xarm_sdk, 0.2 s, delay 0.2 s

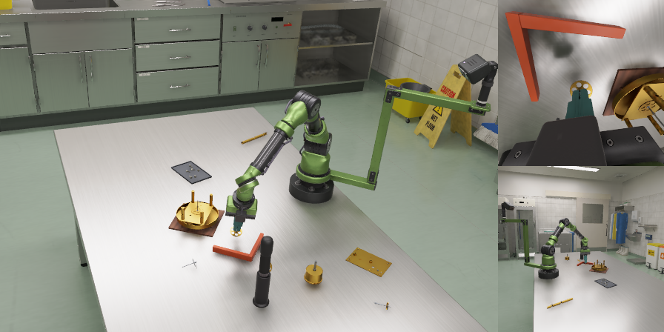R 397 -147 51, -24 -18 -95, 36 -93 9, 1. Camera 1715 333 1079, -82 -28 -50, -36 93 7
arm.set_servo_cartesian([397.3, -146.7, 50.7, 174.5, 16.5, 19.4])
arm.set_gripper_position(8)

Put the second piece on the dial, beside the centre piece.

arm.set_servo_cartesian([398.7, -147.1, 65.7, 174.6, 16.6, 19.4])
arm.set_gripper_position(3)
